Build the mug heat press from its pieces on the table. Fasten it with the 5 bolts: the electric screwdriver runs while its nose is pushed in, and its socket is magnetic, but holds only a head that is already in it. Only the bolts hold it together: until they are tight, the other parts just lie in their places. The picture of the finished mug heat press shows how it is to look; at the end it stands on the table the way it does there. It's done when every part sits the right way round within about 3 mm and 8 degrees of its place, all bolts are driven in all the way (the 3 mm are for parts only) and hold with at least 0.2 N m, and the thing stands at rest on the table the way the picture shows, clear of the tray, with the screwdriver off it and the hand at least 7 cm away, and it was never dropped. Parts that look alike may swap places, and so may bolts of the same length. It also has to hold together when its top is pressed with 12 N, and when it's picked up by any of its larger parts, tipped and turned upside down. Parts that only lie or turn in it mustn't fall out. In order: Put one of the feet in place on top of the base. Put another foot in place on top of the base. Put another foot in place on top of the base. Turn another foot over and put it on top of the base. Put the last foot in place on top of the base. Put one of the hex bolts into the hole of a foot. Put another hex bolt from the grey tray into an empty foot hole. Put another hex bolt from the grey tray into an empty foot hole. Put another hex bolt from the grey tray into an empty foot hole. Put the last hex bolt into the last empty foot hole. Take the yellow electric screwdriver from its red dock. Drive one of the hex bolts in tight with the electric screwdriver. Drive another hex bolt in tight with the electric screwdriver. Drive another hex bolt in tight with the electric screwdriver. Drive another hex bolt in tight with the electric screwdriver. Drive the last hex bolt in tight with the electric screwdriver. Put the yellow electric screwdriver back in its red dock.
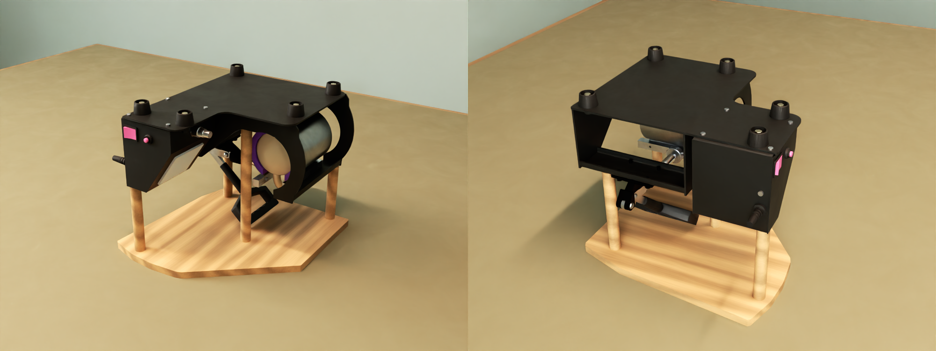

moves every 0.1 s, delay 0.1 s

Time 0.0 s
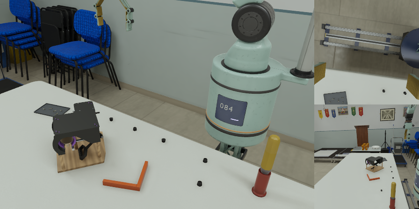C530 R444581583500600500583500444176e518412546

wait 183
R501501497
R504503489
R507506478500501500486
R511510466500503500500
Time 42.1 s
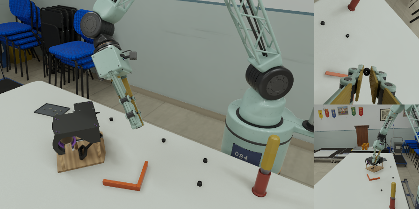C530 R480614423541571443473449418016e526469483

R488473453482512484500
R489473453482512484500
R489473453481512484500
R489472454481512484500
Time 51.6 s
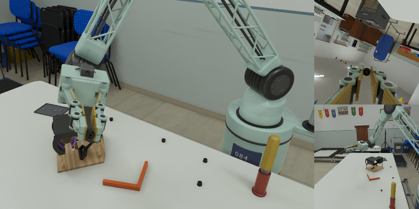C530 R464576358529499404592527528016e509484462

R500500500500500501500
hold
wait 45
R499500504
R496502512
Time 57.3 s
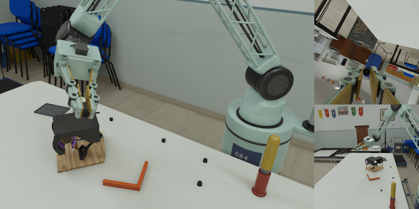C530 R453581391530531410588528539016e517474481

R482508550527499510500
R482509550527498510500
R483508551528498510500
R482508551528499510500
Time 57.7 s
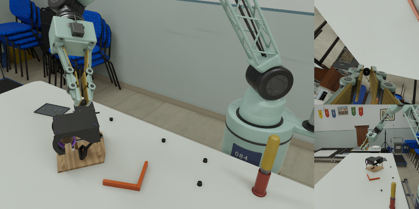C530 R446585413525564428583523550016e526468485

R483507550528499510500
R483507551528498510500
R483506551528498510500
R482507551528499510500
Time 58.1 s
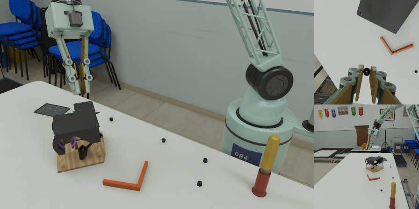C530 R439588435516588456580515559016e532464485

R482507550527499510500
R483507550525498510500
R483507548521498508500
R485507544516499506500
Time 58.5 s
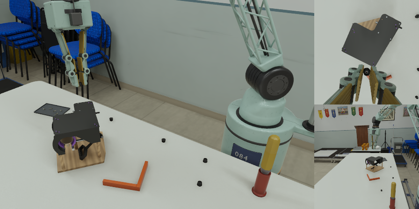C530 R431592456505599487577504563016e535463483

R487509535510500504500
R491510524506500503500
R495508513
R498504505
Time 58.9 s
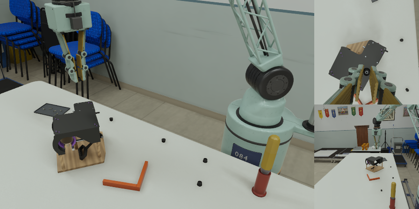C530 R426595470501600498577501564016e534464485

hold
R500499499501500500500
R500499499
hold
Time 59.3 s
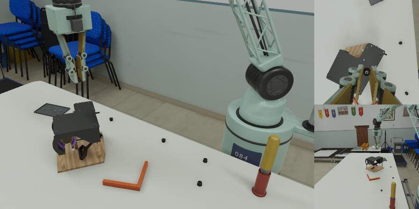C530 R426596470500600500577500564016e534464484

hold
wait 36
R500501501
R502507505
R505516510
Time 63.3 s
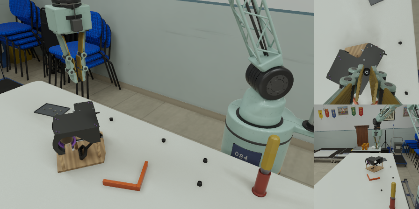C530 R426596471500600500577500564016e533464485

R509526517
R512533522
R512535522
R510535517
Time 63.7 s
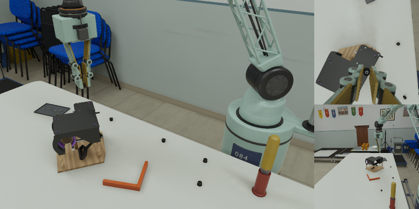C530 R430608478501600499577500564016e532465488

R506528510
R502521504
R501511501
R500504500
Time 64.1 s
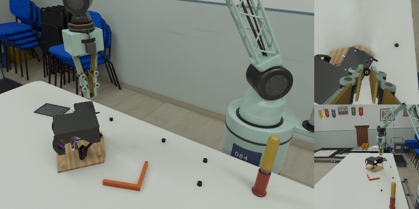C530 R432619482501600499577500564016e528467489

hold
hold
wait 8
R499503501
R496508505499500501500
